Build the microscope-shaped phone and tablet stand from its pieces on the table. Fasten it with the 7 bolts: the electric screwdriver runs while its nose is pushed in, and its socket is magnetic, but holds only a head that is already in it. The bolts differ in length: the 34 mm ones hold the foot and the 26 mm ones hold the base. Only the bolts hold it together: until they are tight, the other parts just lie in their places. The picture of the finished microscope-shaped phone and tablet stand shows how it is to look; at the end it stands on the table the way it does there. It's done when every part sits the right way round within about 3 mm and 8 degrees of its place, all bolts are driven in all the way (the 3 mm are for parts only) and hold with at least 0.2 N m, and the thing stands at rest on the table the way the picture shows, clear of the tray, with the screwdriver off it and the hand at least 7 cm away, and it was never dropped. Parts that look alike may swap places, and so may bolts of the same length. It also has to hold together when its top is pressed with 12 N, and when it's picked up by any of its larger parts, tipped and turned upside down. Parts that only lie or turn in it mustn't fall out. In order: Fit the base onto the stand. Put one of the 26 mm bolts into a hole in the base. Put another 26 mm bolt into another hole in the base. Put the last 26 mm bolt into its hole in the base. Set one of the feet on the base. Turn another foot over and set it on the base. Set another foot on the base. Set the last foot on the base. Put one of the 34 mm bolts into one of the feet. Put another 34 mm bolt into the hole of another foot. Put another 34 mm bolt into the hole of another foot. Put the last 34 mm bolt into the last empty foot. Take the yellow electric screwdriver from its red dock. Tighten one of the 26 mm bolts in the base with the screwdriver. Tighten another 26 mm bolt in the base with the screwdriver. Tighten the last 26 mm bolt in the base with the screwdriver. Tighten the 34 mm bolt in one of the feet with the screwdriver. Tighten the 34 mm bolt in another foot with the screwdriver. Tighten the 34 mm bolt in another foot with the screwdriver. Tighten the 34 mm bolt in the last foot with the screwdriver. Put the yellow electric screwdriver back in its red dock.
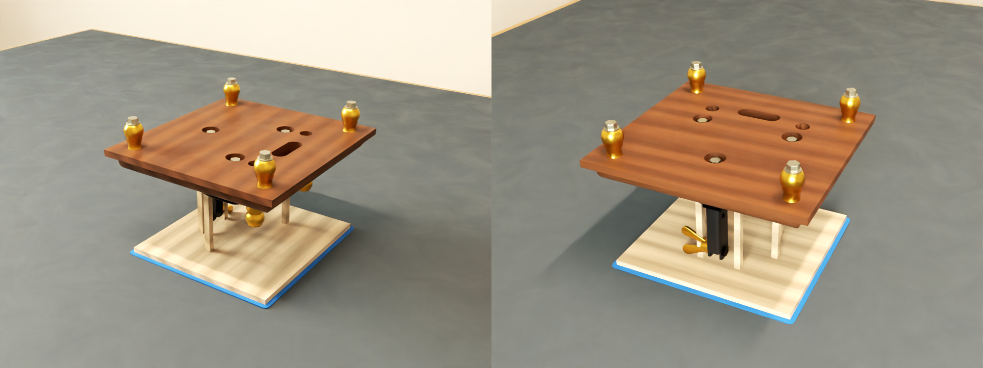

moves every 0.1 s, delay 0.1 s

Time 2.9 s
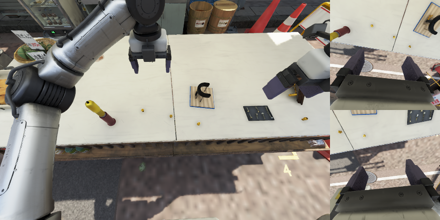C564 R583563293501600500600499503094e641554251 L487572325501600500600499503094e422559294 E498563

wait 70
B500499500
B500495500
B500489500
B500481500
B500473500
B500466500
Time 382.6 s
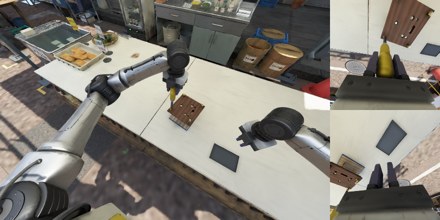C559 R581619282501600499525499403015e622574212 L509604342501600503586501449034e436588329 E530558

L500504499e497499500
L501500498
L503493496e499486502
L507486493e501478503
L514479488e507470504
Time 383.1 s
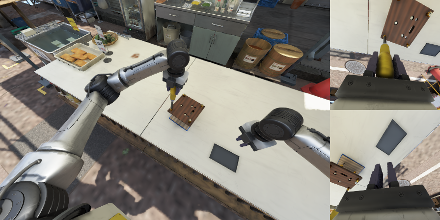C559 R581619282500600499525499403015e622574212 L510603341500600504586502449034e436584330 E530558

L521476483e514467503
L528478479e519462501
L531480475e522459499
Re500502500 L533487474e524463497
L532493474e525469495
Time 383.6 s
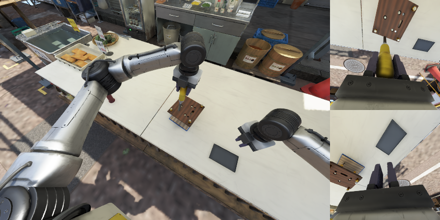C559 R581623282500600499525499403015e622577212 L523596331501600502586500449034e447568330 E530558

L527499478e523478494
L522499482
L515503489
L508504494
L503502498
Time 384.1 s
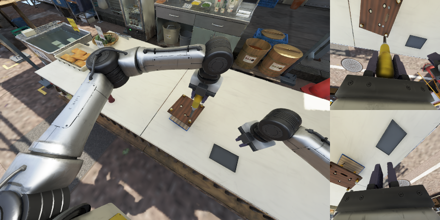C559 R581620282500600499525499403015e622576212 L534593322501600502586500449034e455560328 E530558

hold
L500499500
L500499500
hold
hold
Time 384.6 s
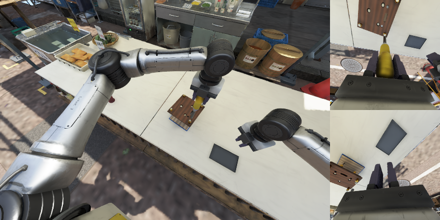C559 R581620282500600499525499403015e622576212 L535594321501600502586500449034e456560328 E530558

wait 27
L500503500
L500508500
L500513500
L500515500
L500513500
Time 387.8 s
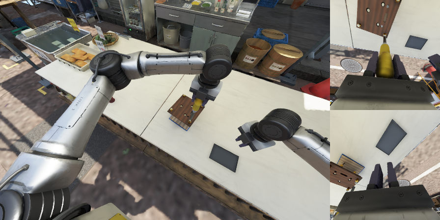C559 R581620282500600499525499403015e622576212 L535598321501600502586500449034e456562328 E530558

L500508500
L500503500
hold
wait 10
L500501500
L500503500
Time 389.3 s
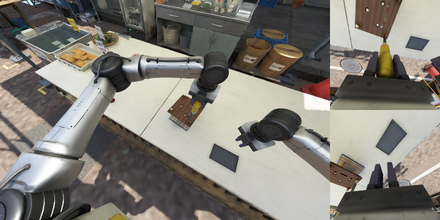C559 R581620282500600499525499403015e622576212 L535602321501600502586500449034e455565328 E530558

L500504500
L500505500
L500507500
hold
L499506498
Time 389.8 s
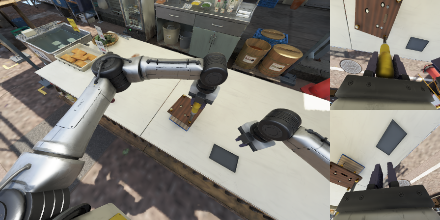C559 R581620283500600499525499403015e622576212 L535603321502600503586500449034e455566328 E530558

L499506498
L498507498
L498507498
hold
L498507498
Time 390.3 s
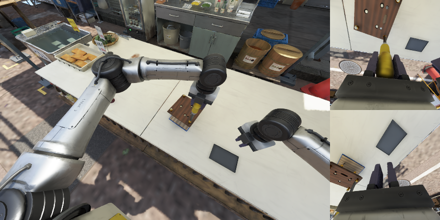C559 R581620283500600499525499403015e622576212 L535604321503600503586499449034e455566328 E530558

L498508498
hold
hold
hold
L498508498
hold
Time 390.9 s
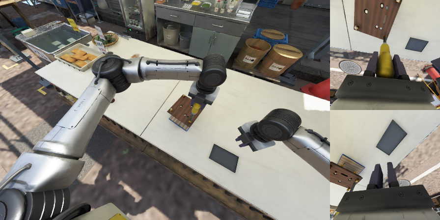C559 R581620283500600499525499403015e622576212 L535604321503600503586499449034e455566328 E530558

hold
hold
hold
L498508498
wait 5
L498509498
hold
hold
L498508497
hold
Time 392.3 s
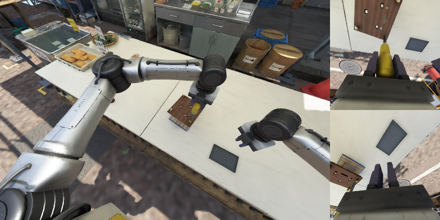C559 R581620283500600499525499403015e622576212 L535604321503600503586499449034e455566328 E530558

hold
L498509498
hold
hold
hold
hold
L498508498
hold
hold
L498509498
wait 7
Le518580490
L498507497
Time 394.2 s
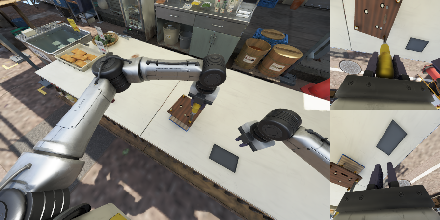C559 R581619283500600499525499403015e622575212 L535603321502600504585500448033e457572327 E530558

L498503499e510546494
L498499501
L499494501e498488502
L499489501e497483503
L500482499e498475503
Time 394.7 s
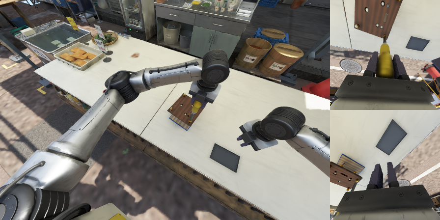C559 R581617282500600499525499403015e622574212 L535599321502600502586500449034e459578327 E530558

Re500498500 L500479500e499474502
L501481501e499477501
L501486501
L500495500
hold
